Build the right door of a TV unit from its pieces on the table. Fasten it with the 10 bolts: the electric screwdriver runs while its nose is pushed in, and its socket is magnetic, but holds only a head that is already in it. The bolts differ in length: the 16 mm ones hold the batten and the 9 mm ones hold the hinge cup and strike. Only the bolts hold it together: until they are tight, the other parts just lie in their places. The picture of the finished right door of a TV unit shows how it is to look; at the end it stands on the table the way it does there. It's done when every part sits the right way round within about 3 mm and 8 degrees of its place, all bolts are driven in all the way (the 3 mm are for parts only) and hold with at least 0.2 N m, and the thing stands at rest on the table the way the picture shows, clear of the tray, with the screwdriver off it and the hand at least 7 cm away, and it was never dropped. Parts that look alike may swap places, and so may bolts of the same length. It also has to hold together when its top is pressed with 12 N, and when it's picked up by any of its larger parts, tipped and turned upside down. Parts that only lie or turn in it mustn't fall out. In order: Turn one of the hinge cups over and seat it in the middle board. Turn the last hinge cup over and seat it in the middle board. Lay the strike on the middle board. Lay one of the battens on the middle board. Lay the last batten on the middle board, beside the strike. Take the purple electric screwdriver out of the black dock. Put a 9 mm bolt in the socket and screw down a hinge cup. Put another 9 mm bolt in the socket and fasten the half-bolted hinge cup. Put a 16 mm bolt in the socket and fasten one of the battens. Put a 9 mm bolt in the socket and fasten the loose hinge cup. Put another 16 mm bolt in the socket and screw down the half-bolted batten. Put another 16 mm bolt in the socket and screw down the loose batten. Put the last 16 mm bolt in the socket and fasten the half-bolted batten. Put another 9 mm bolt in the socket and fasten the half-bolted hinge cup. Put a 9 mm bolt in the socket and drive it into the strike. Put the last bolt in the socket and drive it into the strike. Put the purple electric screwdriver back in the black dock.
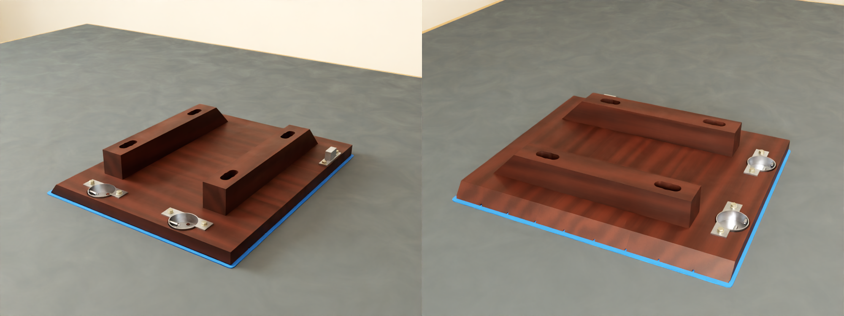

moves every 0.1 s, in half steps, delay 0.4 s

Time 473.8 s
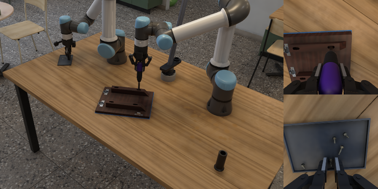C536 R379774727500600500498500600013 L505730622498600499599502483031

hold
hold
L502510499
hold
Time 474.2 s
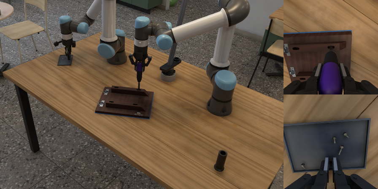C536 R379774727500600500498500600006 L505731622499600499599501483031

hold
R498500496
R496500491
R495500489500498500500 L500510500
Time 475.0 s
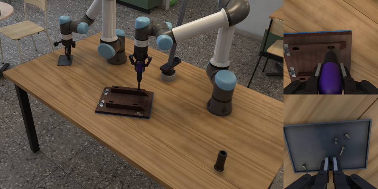C536 R378774726500600500498500600006 L505731622498600499599502483031

hold
hold
L502510499
R501496502
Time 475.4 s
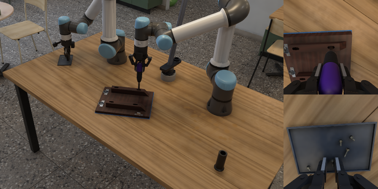C536 R377774724500600501497499600014 L505731622499600499599501483031

R505490502500500500497
R507486501
R509484500 L500510500
R506490499
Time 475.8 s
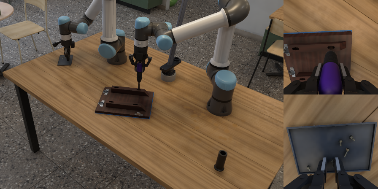C536 R377774724500600500497500600014 L505731622498600499599501483031

hold
hold
L503510501
L503510501500502500500
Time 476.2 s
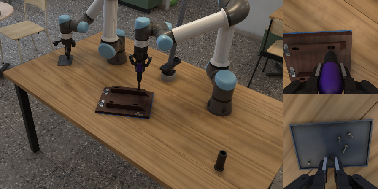C536 R379772724500600500497500600011 L505731622498600499599501483031

hold
hold
hold
hold
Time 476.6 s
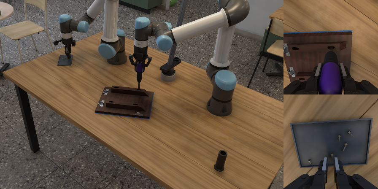C536 R379771724500600500497500600011 L505731622498600499599501484031

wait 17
L500512500
hold
hold
hold
hold
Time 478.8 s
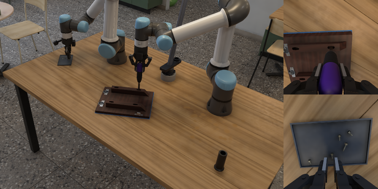C536 R379771724500600500497500600011 L505731622498600499599502484031

hold
hold
hold
R501500502500500500503
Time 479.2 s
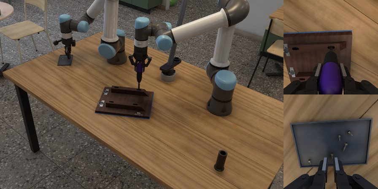C536 R379771724500600500497500600011 L505731622499600499599501483031

R501502502500498500500
R501504502500496500495
R502506504500494500500
R503510503
R503512501500498500500
R502510499
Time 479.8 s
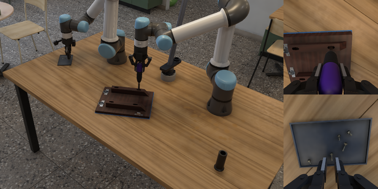C536 R379771724500600500496500600014 L505731622499600499599501483031

R502508499
R499506498
R500506500
R500504500
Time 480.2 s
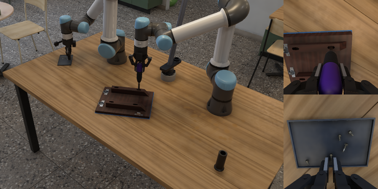C536 R380773725500600500493500600007 L505731622499600499599501483031

hold
R500504500500500500495
hold
R501504502500500500495
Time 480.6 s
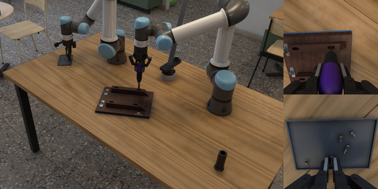C536 R380774724500600500493500600007 L505731622499600499599501483031

hold
hold
hold
hold
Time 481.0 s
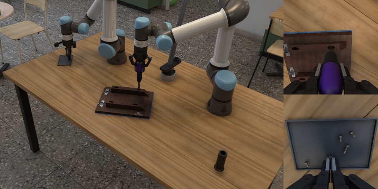C536 R380774725500600500493500600002 L505731622499600499599501483031

hold
hold
hold
hold
hold
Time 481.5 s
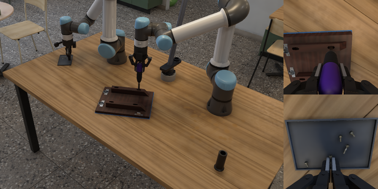C536 R380774725500600500493500600002 L505731622499600499599501483031

hold
hold
hold
hold
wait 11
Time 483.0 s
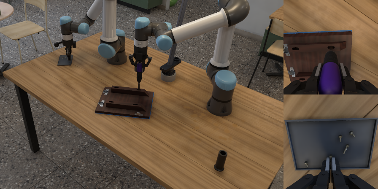C536 R380774725500600500493500600002 L505731622499600499599501483031

hold
hold
hold
hold
L503510501
L500502500
L500494500
L500494500
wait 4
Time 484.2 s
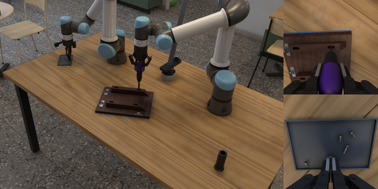C536 R380774725500600500493500600002 L505730622499600499599501483031

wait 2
L500502500
L500506500
L500508500
L500508500
L500508500
hold
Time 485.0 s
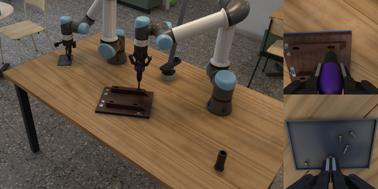C536 R380774725500600500493500600002 L505730622498600499599501483031

hold
hold
hold
hold
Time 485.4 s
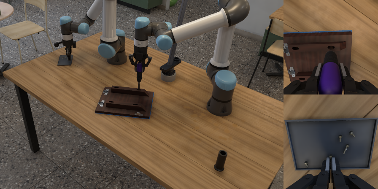C536 R380774725500600500493500600002 L505731622499600499599501484031

L500510500
hold
hold
hold
L501510502
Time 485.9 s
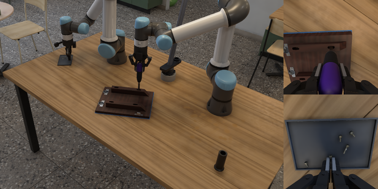C536 R380774725500600500493500600002 L505731622499600499599501484031

hold
hold
hold
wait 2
L500512500
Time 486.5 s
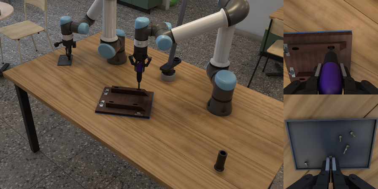C536 R380774725500600500493500600002 L505731622499600499599501484031

hold
hold
hold
hold
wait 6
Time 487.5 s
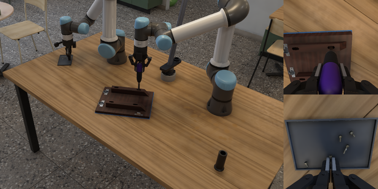C536 R380774725500600500493500600002 L505731622499600499599501484031

R500502500 L500508500
R500496500 L500504500
R502490495498494501500 L500494500
R506484489496486500500 L500480500
R507482477491474500500 L498466501
R507482464485460500500 L496448502501500502500
R511484451478448501500 L483446506501500506500
R514488445476442500500 L461458511503500512500
R515490442475438498500 L438476519503500516500
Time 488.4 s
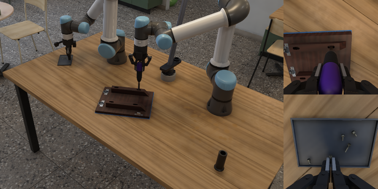C536 R380773723500600499488501599002 L505730622499600499599501483031

R514490443475436498500 L420494528504500522500
R513490446474438501500 L409502531504500527500
R513492446474438501500 L404504531504500529500
R513492446474438501500 L401502534505500531500
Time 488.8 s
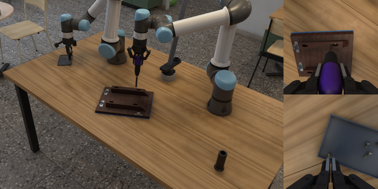C536 R382769714502599486454513588002 L501720624494600500598506484031

R516490444475438498500 L406502534505500531500
R518488443475436498500 L407502536505500531500
R518488443476436500500 L409504537505500531500
R518490443473438499500 L407506536505500531500
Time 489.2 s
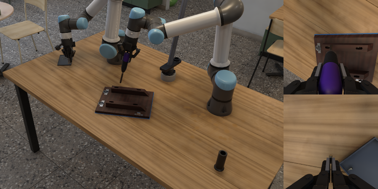C536 R385767702511595472419526553002 L482719630477597503596523484031

R516490444473436499500 L402504536506500532500
R514490445473436499500 L404504535505500531500
R514490445476438500500 L415504530504500529500
R513490448476440500500 L432502525504500522500
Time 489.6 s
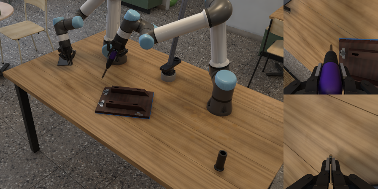C536 R389765690527590465405531506002 L462720638458590506589543485031

R513488448476438500500 L452500520502500519500
R513488448476438500500 L472498511501500513500
R515488447476438500500
R516488449475438498500 L498498501
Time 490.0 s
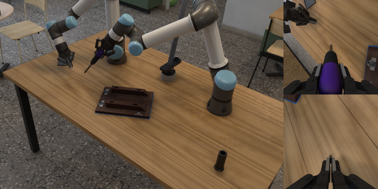C536 R392763677543584466414527456002 L441722646440580509579561487031

R517488450478442499500
R518488457482450499500
R519484465485462500500
R519484478490478498500
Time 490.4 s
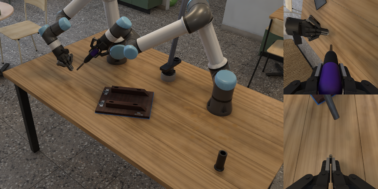C536 R395760666556579475444515419002 L434722648434574509573567488031

R517486488495490498500
R509490496
R504494498500500500500
hold
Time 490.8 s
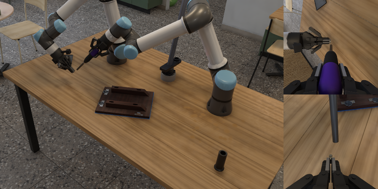C536 R399757657563576487478502402002 L434722648434574510573567488031

hold
hold
hold
hold
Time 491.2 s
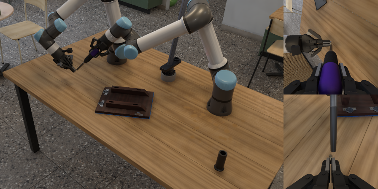C536 R401755655564576489483500401002 L435722648434574510573567488031

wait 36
R503500497
R505500491
R506498493
R503494497
R502494499
hold
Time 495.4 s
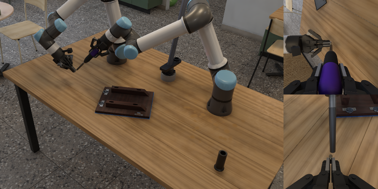C536 R402755654565576489483500401002 L435722648434574510573567488031

R503498501
R504498500
R504496498
R504496498
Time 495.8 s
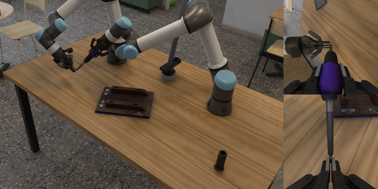C536 R402754654564576489483500401002 L435722648434574510573567488031

hold
hold
hold
hold
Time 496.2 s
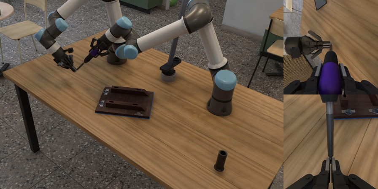C536 R403753654564576489483500402002 L435722648434574510573567488031

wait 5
R502498499
L498502501496504502500
L498502501486516504500
R503498501 L498502501478524506500
L498502501476526505500
L498502501476528505500
L498500501476528505500
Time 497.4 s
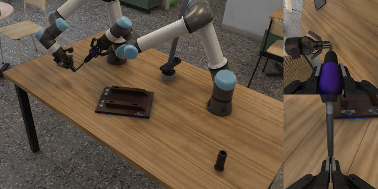C536 R403753654564576489483500401002 L435722648433574509572567484031

L498500501476528505500
L498500501476526505500
L500500500482518504500
L499500498500498500500
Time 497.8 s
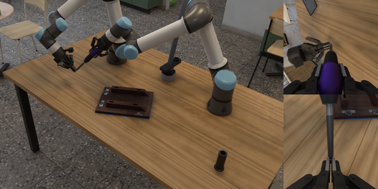C536 R403753654564576489483500401002 L435722649433574510565564458031

L497500499516482497500
L499500498517480499500
L500502500511486499500
L500502500504494500500
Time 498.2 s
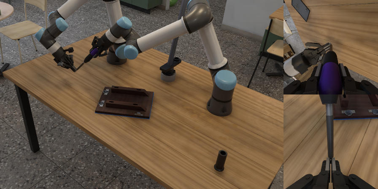C536 R403753654564576489483500402002 L435722649433574510555558441031

hold
hold
hold
hold
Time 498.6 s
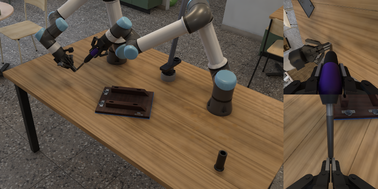C536 R403753654564576489483500402002 L435722649433574510563563454031

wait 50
R500500500500500500514
R500500500500500500507
hold
hold
L500496500
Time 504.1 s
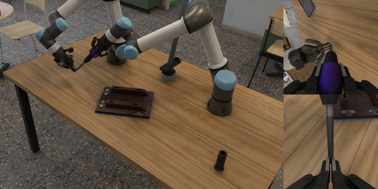C536 R403753654564576489483500402002 L435722649433574510563563455031

hold
R500502500
R496506500
R490508502 L500496500
